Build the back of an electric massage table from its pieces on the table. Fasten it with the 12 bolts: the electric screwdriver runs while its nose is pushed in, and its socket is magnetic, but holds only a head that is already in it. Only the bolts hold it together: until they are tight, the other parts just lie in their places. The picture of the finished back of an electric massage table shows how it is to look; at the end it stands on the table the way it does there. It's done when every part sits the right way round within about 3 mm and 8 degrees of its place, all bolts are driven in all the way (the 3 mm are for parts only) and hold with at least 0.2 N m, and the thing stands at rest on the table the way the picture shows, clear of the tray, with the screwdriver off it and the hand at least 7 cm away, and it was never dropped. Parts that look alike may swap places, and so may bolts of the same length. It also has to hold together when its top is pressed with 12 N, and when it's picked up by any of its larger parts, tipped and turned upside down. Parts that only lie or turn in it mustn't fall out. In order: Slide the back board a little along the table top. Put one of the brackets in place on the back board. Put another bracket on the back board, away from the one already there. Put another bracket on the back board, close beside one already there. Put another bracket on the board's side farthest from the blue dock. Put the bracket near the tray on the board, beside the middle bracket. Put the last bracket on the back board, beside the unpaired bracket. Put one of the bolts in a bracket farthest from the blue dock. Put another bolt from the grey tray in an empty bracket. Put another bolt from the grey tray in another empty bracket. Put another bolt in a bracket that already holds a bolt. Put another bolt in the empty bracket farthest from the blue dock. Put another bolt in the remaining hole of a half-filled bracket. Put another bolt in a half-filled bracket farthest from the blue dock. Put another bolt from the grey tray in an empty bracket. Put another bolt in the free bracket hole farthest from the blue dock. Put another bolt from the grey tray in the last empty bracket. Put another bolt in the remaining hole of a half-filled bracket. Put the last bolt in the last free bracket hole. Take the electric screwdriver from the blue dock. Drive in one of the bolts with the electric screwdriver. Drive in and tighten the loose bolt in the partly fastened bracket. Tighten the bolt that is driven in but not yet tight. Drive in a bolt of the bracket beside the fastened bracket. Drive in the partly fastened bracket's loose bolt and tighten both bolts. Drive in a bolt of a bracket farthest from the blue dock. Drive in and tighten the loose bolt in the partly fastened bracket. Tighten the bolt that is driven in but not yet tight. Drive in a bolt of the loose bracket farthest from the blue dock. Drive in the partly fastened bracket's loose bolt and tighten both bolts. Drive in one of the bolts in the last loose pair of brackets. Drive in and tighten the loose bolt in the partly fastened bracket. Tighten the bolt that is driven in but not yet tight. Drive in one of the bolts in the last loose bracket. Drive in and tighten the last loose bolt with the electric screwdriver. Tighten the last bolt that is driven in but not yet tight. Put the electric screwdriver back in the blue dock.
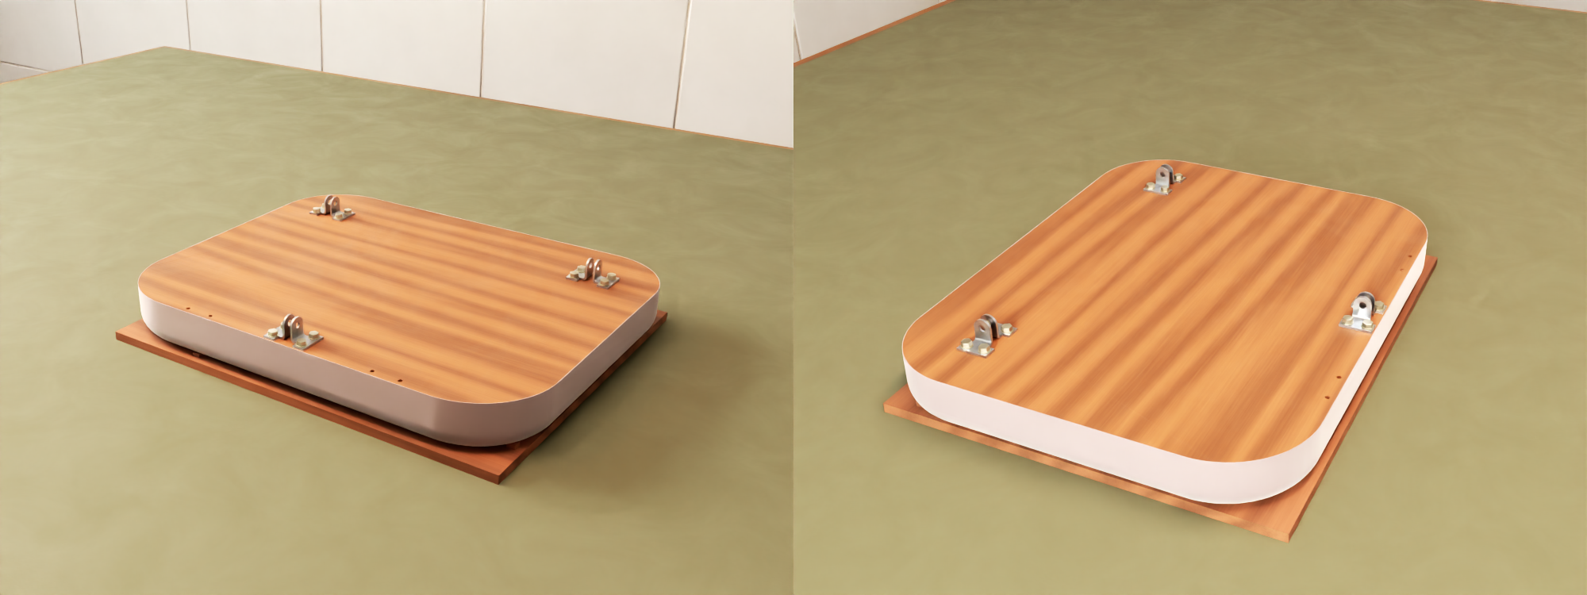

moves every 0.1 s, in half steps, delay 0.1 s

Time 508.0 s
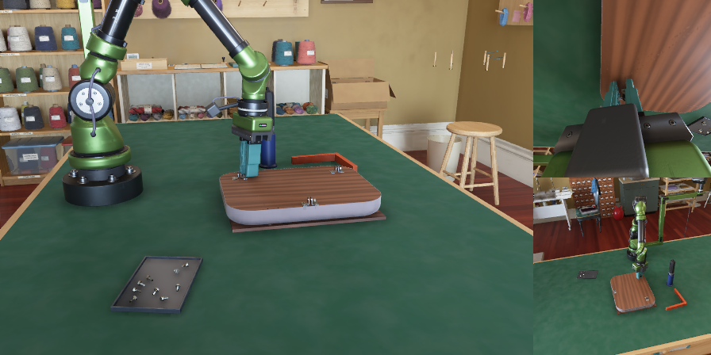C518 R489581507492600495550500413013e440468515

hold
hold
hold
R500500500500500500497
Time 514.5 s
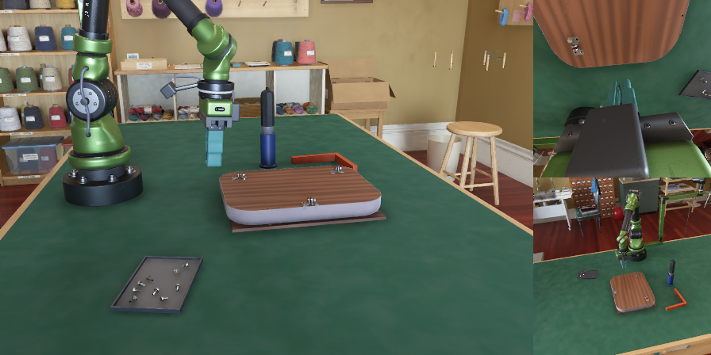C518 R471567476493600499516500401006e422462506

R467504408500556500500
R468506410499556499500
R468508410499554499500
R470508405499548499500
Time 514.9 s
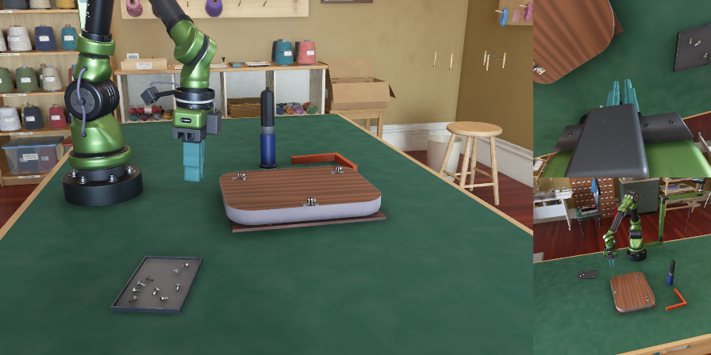C518 R464568456493600502475500403009e428463501

R471508401499542499500
R473512398497532497500
R475518399497520497500
R479522403498508496500
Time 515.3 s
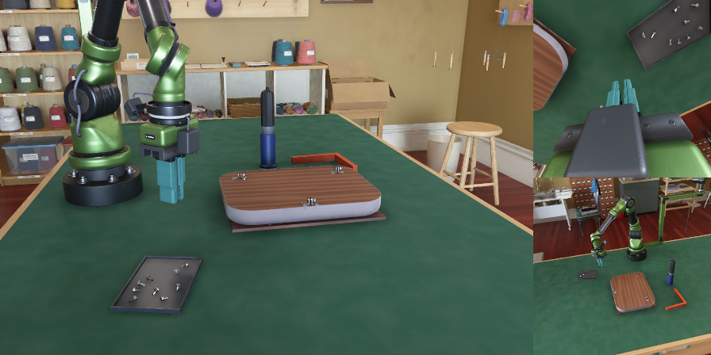C518 R458571435495600503452500412009e437468492

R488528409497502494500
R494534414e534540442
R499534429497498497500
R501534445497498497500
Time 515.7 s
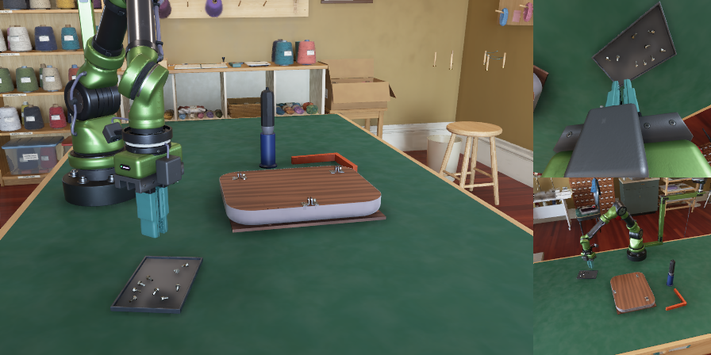C518 R456578417498600502451501413009e443476479

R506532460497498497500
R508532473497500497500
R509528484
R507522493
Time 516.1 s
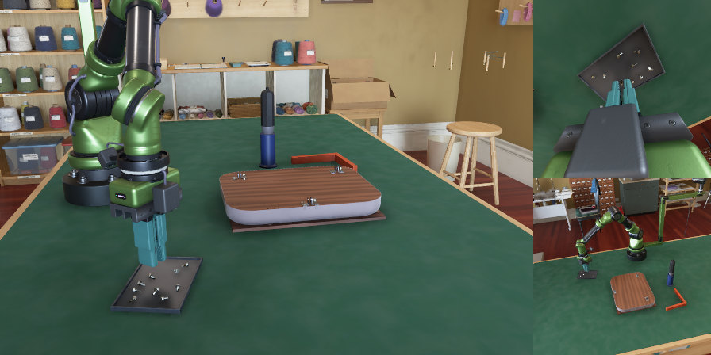C518 R457585410500600501451500413009e446482472

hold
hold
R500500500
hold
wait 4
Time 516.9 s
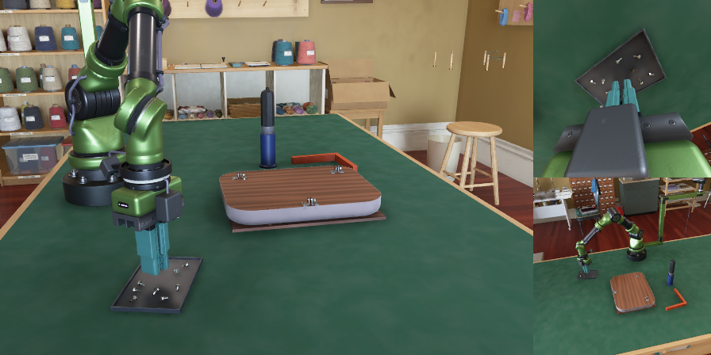C518 R458586410500600500451500413009e446483472

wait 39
R500492500
R501482501
R501472501500506500500
R499466504500518500500
R496468507500538500500
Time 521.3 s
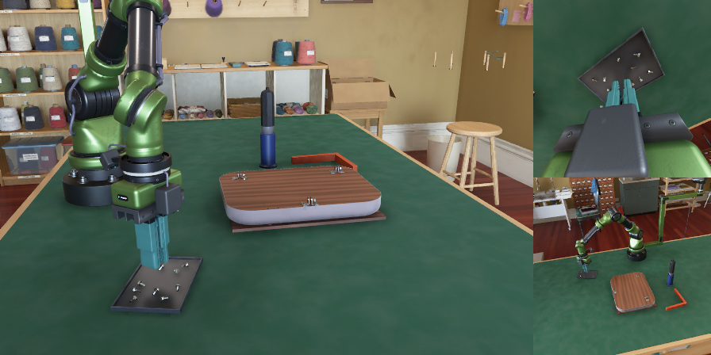C518 R458582410500600500448500414009e445480474

R495474509500556500500
R496482510500566500500
R496490510500570500500
R496500510500572500500
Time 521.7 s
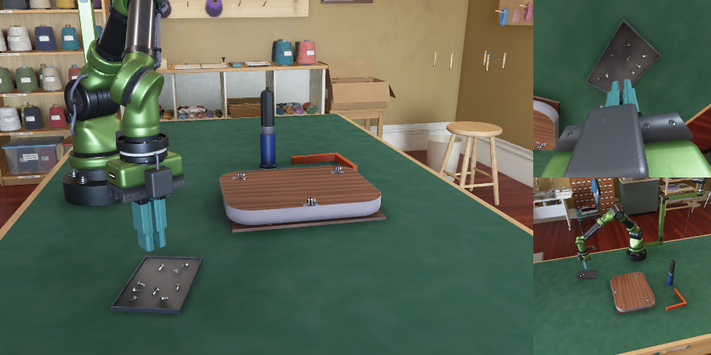C518 R457576412500600500418500443009e447479479

R495508512500572500500e526510516
R495512512500570500500
R498516511500568500500
R499520507500562500500
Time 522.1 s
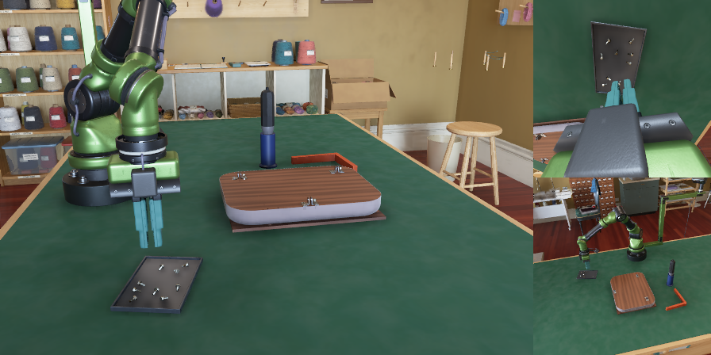C518 R456578414500600500400500492009e452481481

R500522506500554500500
R500522506500546500500
R499522504500540500500
R500522503500530500500
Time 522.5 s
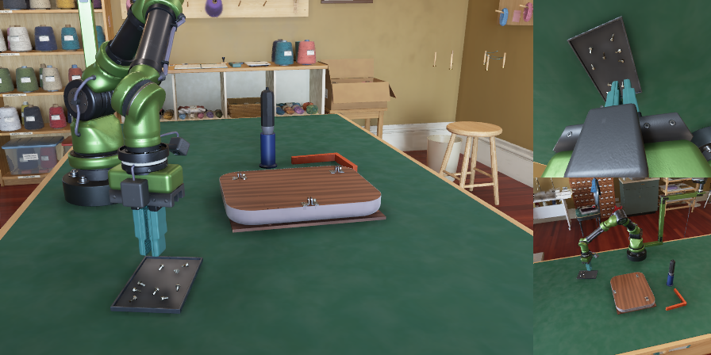C518 R456583416500600500405500531009e457485482

R500518503500520500500
R500512503500510500500
hold
hold
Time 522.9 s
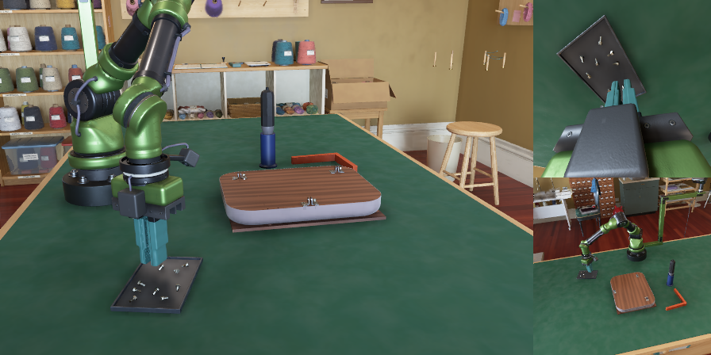C518 R456586416500600500410500543009e458487482

hold
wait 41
R501504499
R503510500
R501514501
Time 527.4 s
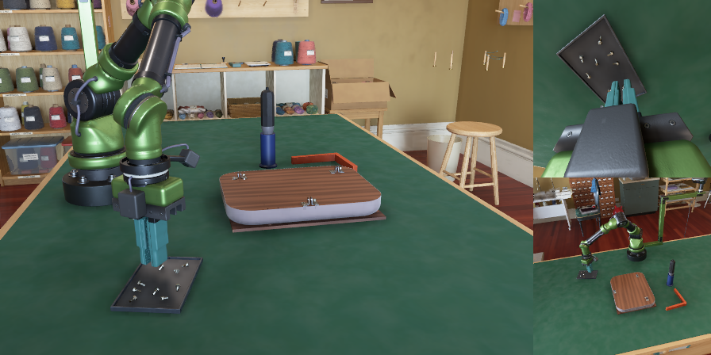C518 R456587416500600500409500542009e459487481

R500514500
R499512499
R499510499
R500510500
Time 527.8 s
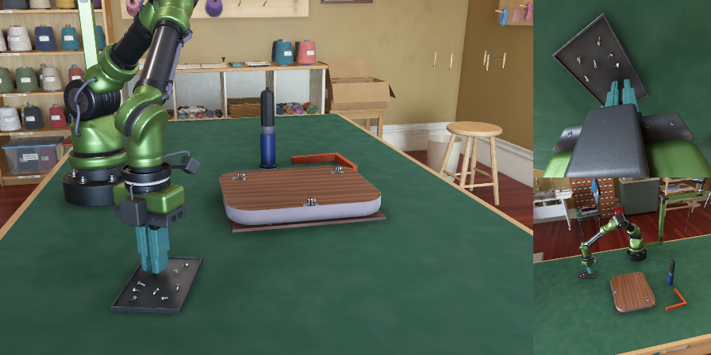C518 R456589416500600500409500542009e459488480

R500508500
R500506500
hold
R500504500
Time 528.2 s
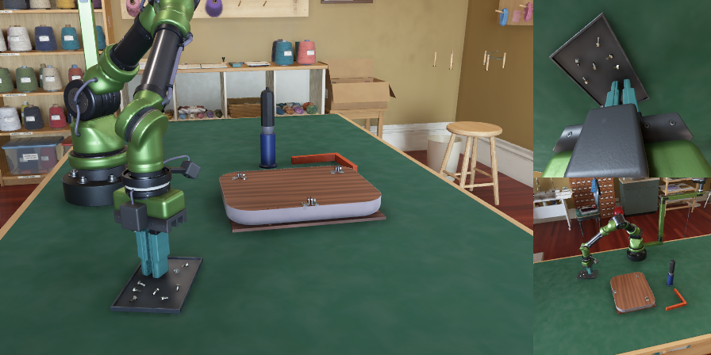C518 R456591416500600500409500542009e460489480

hold
R497504500
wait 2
R497504500500500500497
hold
